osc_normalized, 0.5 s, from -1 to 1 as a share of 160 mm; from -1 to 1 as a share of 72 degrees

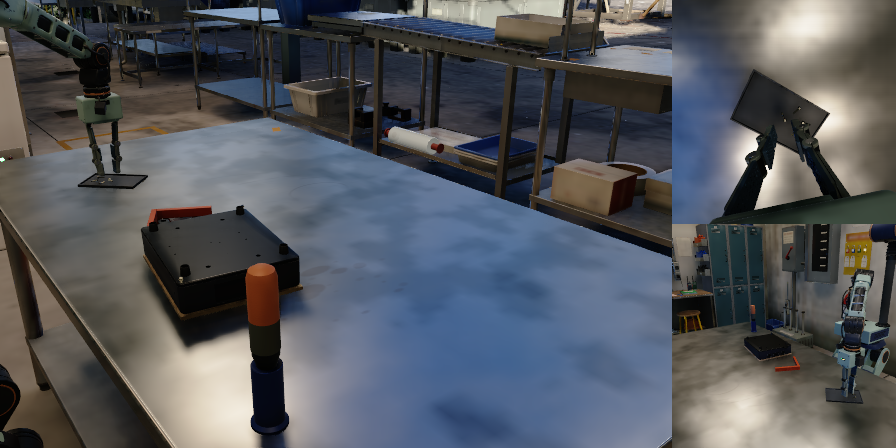R 548 379 40, 0 -1 -100, -100 -2 0, 28. Base. Camera 83 -1257 532, 55 74 -38, 80 -59 -1

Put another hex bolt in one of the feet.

[-0.011, -0.004, -0.010, -0.001, -0.002, 0.013, 0.82, 0.000, 0.000, 0.000]
